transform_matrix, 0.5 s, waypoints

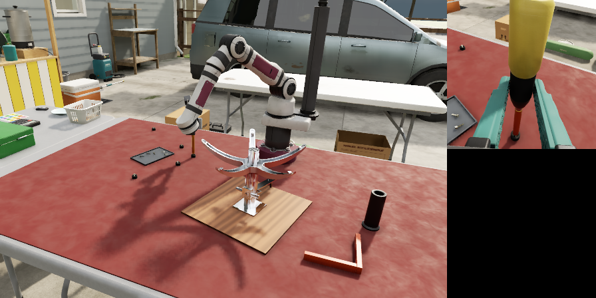R 156 -307 144, -87 -35 -34, -38 93 0, 29. Camera 1217 218 557, -86 -32 -40, -36 93 3
matrix: -0.312 -0.376 -0.872 0.156 -0.131 0.926 -0.353 -0.307 0.941 0.004 -0.339 0.144; gripper: 0.029

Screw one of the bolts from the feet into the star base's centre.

matrix: -0.267 -0.591 -0.761 0.160 -0.199 0.807 -0.556 -0.310 0.943 0.003 -0.333 0.157; gripper: 0.000
